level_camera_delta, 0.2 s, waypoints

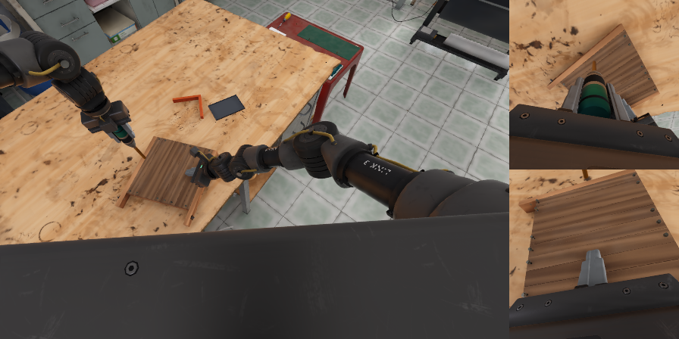R -246 747 350, -75 63 20, 26 0 97, 0. L -422 591 408, 0 100 -1, 91 0 40, 35. Base. Camera 794, 0 90 44, 100 0 0

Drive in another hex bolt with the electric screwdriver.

R502508500499500498500 L483497446499500500485 B500500500
